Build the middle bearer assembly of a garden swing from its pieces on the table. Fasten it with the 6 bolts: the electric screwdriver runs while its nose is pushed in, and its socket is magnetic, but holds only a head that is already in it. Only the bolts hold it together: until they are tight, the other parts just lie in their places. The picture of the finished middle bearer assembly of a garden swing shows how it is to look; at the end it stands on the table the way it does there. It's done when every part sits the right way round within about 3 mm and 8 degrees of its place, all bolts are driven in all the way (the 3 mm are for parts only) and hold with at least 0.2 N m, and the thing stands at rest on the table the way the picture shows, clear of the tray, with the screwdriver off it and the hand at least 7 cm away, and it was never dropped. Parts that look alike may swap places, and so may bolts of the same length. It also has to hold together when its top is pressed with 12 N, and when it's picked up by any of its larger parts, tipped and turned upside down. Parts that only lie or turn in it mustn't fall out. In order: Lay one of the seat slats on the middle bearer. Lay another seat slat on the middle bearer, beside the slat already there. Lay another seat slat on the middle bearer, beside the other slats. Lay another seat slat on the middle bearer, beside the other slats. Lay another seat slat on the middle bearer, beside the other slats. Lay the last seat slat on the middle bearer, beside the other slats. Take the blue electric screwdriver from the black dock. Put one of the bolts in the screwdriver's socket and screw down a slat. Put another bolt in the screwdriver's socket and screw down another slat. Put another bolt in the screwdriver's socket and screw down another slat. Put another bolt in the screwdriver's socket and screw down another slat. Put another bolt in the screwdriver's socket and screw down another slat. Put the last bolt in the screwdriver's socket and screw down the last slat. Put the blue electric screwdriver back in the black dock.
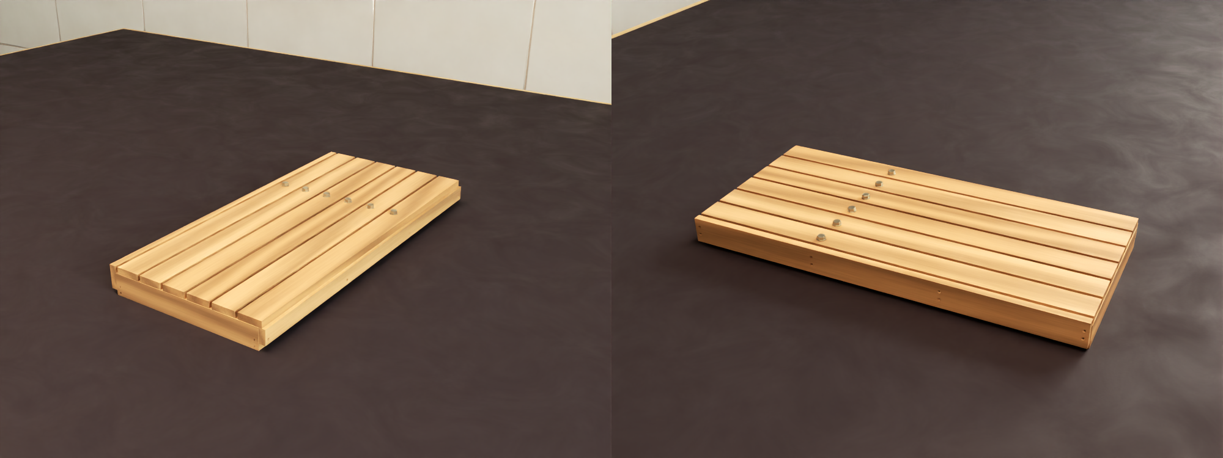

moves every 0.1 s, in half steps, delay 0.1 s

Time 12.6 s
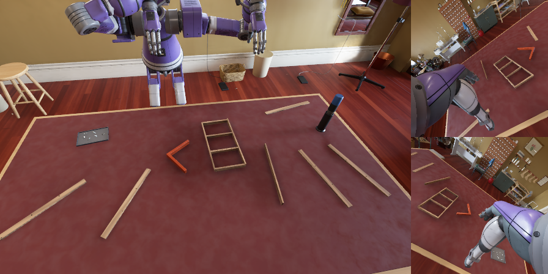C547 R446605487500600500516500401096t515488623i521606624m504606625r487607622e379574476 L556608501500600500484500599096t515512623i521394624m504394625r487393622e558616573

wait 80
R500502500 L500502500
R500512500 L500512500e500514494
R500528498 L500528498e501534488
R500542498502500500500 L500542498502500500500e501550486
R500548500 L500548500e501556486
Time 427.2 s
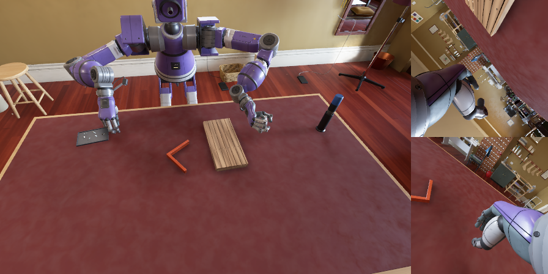C547 R403663416500600500514500401027t515526625i524568626m507568626r490540566e344634487 L573656416592503460540486591016t518475608i517431610m506457575r490460566e577612508

Lt499532510i503472508m495447541r498456552
Li504484502m497450525r498433535
Lt497511499i503493499m502469505r499454512
Lt498505499i502497499m502485500r500476499
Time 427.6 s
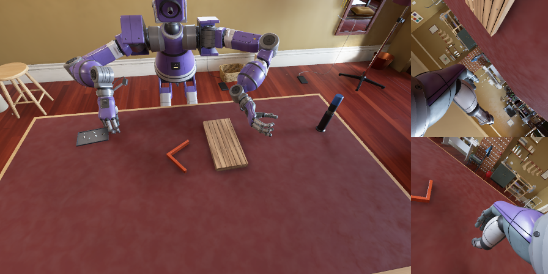C547 R403663416500600500514500401027t515526625i524568626m507568626r490540566e344634487 L573656416592503460540486591089t517507624i519397625m502409625r488419623e577612508

Lr500491498
hold
B500502502
B501506507
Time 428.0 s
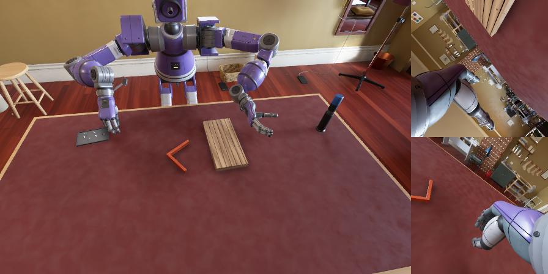C547 R403663416500600500514500401027t515526625i524568626m507568626r490540566e344634487 L573656416592503460540486591096t515512623i521398625m504394625r487394621e577612508

B502513515
B502520523
B502526530
B503529534
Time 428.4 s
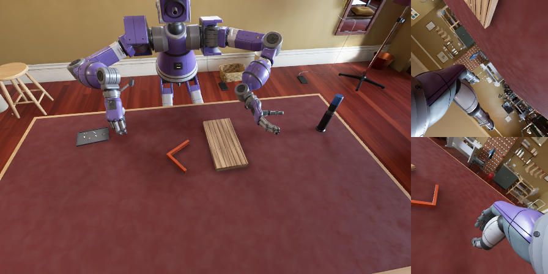C547 R414663413500600500518500402027t515526625i524568626m507568626r490540566e352634483 L583656421593503464536486592096t515512623i521398625m504394625r487393621e584612514

B503532537
B503533539
B503533539
B503531536
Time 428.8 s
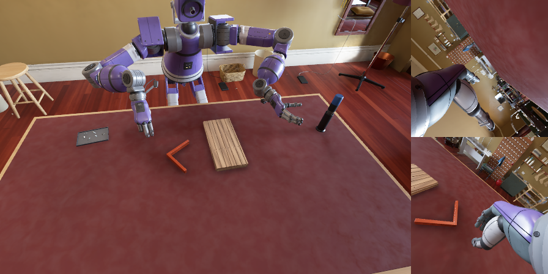C547 R444663411500600501529501404027t515526625i524568626m507568626r490540566e375634473 L612656437597503475526486596096t515512623i521398625m504394625r487393621e602612530

B503527531
B503523527
B502517520
B501510512
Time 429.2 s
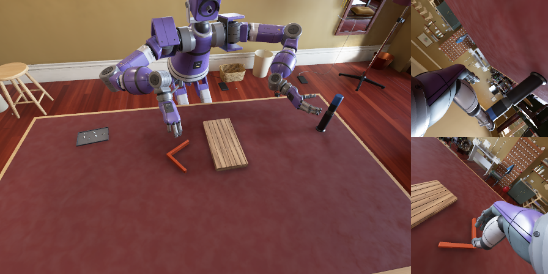C547 R471663412500600500539501408027t515526625i524568626m507568626r490540566e396634466 L635656455599504484516486598096t515512623i521398625m504394625r487393621e615612545

hold
hold
hold
hold
